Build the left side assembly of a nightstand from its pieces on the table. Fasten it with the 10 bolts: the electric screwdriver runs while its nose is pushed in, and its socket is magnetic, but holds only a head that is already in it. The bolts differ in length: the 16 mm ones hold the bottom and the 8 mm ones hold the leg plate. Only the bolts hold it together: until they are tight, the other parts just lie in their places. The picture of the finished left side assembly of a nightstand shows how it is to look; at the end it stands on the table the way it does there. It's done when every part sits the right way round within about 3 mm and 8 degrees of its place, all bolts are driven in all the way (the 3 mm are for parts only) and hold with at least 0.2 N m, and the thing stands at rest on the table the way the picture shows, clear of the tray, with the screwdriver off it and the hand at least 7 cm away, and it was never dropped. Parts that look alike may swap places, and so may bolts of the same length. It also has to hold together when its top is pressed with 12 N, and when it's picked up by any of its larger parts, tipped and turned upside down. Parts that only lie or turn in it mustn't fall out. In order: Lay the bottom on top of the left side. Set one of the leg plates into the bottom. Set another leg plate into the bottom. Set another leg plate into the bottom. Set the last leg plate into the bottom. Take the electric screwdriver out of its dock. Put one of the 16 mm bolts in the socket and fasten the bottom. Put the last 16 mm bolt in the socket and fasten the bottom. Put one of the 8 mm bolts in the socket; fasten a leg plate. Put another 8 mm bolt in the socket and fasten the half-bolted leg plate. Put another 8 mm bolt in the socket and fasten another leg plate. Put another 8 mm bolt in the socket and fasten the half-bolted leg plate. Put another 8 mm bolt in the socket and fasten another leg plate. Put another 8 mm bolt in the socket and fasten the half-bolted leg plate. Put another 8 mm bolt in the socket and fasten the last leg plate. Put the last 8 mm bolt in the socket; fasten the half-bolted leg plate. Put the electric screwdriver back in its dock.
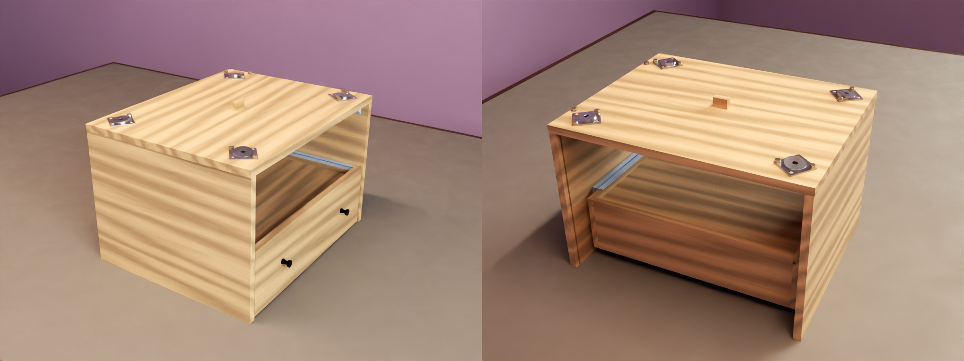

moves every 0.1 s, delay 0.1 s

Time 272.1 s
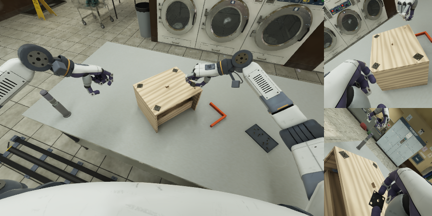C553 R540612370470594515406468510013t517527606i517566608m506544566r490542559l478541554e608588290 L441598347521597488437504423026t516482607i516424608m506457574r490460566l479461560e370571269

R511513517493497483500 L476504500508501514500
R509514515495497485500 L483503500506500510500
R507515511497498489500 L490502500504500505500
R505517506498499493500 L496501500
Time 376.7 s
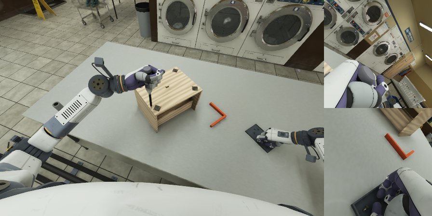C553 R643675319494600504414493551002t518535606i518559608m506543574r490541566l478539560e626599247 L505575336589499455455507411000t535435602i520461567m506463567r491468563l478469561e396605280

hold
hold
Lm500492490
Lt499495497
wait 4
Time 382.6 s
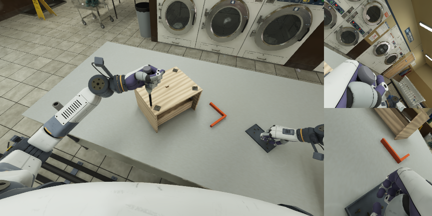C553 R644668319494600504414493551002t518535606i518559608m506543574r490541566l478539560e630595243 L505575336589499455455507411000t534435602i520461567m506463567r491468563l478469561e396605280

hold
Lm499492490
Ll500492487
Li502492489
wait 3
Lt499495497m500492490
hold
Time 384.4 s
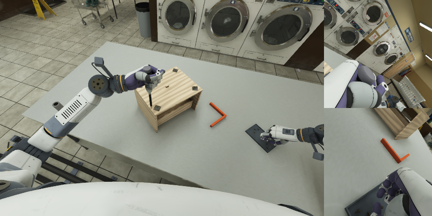C553 R644668319494600504414493551002t518535606i518559608m506543574r490541566l478539560e630595243 L505575336589499455455507411000t535435602i520461567m506463567r491468563l478469561e396605280

hold
Lt500495496l500492486
Lm500492490
hold
Lt499495497
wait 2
Lm499492490
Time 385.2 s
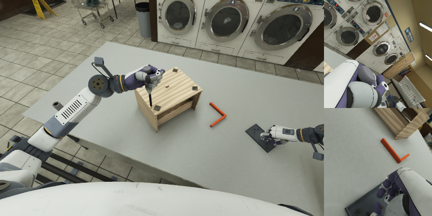C553 R644668319494600504414493551002t518535606i518559608m506543574r490541566l478539560e630595243 L505575336589499455455507411000t535435602i520461567m506463567r491468563l478469561e396605280

hold
hold
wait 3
Lt498495497i500492489
hold
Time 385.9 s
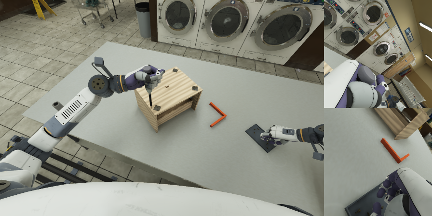C553 R644668319494600504414493551002t518535606i518559608m506543574r490541566l478539560e630595243 L505575336589499455455507411000t535435602i520461567m505463567r491468563l478469561e396605280

Lm500492490
hold
hold
Li501492489
Lm501492490
Lr498489490
hold
Lt499496498i502492489
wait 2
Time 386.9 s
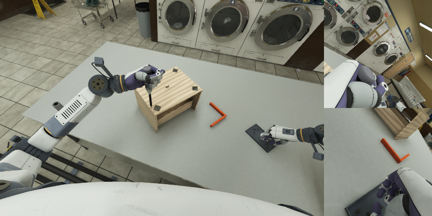C553 R644668319494600504414493551002t518535606i518559608m506543574r490541566l478539560e630595243 L505575336589499455455507411000t535435602i520461567m506463567r490468563l478469561e396605280

hold
Lt499495497
Lm500492490r499489491
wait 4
Lm499492490
hold
hold
Lt499495496i501492489
hold
hold
hold
Lm500492490r499489491
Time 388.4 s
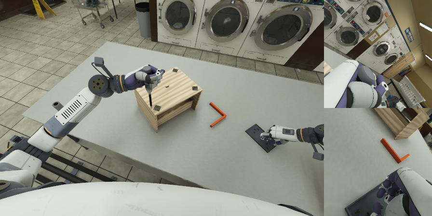C553 R644668319494600504414493551002t518535606i518559608m506543574r490541566l478539560e630595243 L505575336589499455455507411000t535434601i520461567m505463567r491468563l478469561e396605280

hold
hold
hold
hold
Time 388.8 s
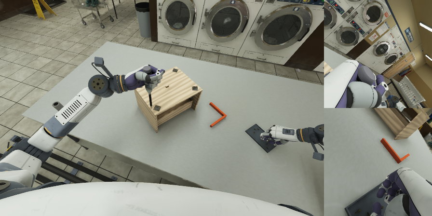C553 R644668319494600504414493551002t518535606i518559608m506543574r490541566l478539560e630595243 L505575336589499455455507411000t535434601i520461567m505463567r491468563l478469561e396605280

Lm501492490
hold
Lt499496498
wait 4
Lm500492490
hold
Lt499495497
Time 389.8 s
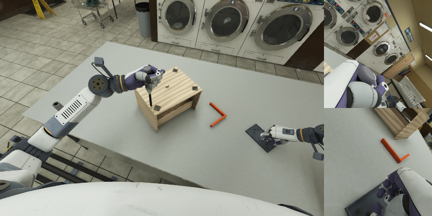C553 R644668319494600504414493551002t518535606i518559608m506543574r490541566l478539560e630595243 L505575336589499455455507411000t535435602i520461567m506463567r491468563l478469561e396605280

hold
Lm499492490
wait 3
Li500492489
hold
hold
Lm500492490
Li501492489
Ll501492486
hold
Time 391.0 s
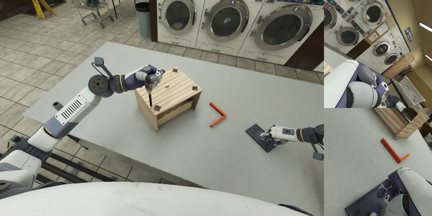C553 R644668319494600504414493551002t518535606i518559608m506543574r490541566l478539560e630595243 L505575336589499455455507411000t535435602i520461567m505463567r491468563l478469561e396605280

Lm501492490
hold
Li502492489
hold
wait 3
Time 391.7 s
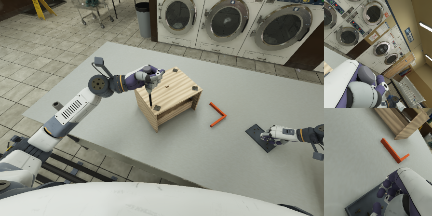C553 R644668319494600504414493551002t518535606i518559608m506543574r490541566l478539560e630595243 L505575336589499455455507411000t535435602i520461567m506463567r491468563l479469561e396605280

hold
Lm500492490l500492486
hold
hold
hold
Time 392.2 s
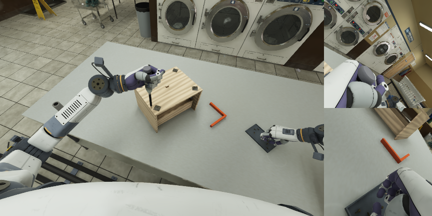C553 R644668319494600504414493551002t518535606i518559608m506543574r490541566l478539560e630595243 L505575336589499455455507411000t535435602i520461567m506463567r491468563l478469561e396605280

Lm499492490
hold
Li501492489
hold
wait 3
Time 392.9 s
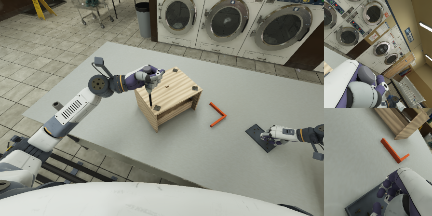C553 R644668319494600504414493551002t518535606i518559608m506543574r490541566l478539560e630595243 L505575336589499455455507411000t535435602i520461567m505463567r491468563l478469561e396605280

Ll500492487
Lm500492490
hold
Lt499495496
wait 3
Lm501492490
hold
hold
Lt499496498
Li500492489
hold
hold
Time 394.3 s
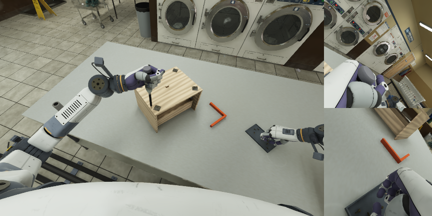C553 R644668319494600504414493551002t518535606i518559608m506543574r490541566l478539560e630595243 L505575336589499455455507411000t535435602i520461567m506463567r491468563l478469561e396605280

Lm500492490
hold
Li501492489
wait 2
Ll500492486
Lm499492490
Li502492489
